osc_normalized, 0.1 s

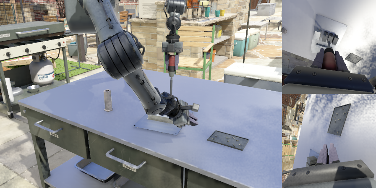R 402 -190 94, 63 48 -61, 0 -78 -62, 9. L 336 92 252, -3 -13 -99, 96 -29 1, 34. Base. Camera 212 -1180 601, -2 93 -36, 100 1 -3

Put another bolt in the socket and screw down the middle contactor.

[0.054, 0.000, -0.012, 0.088, 0.119, -0.112, 0.80, -0.005, 0.090, -0.048, 0.005, 0.002, -0.062, 0.78, 0.000, 0.000, 0.000]
